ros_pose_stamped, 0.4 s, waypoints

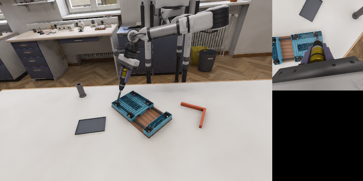R 594 -292 172, 24 -34 -91, -66 -75 11, 34. Base. Camera 1264 -155 573, -81 -9 -58, -5 100 -8
pose: {position: {x: 0.5935, y: -0.2921, z: 0.1717}, orientation: {x: 0.918, y: -0.335, z: 0.174, w: 0.123}}
gripper: {position: 0.0338}
base: {forward: 0.0000, left: 0.0000, turn_left: 0.000}

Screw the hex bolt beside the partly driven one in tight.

pose: {position: {x: 0.5936, y: -0.2902, z: 0.1859}, orientation: {x: 0.918, y: -0.337, z: 0.171, w: 0.124}}
gripper: {position: 0.0238}
base: {forward: 0.0000, left: 0.0004, turn_left: 0.000}
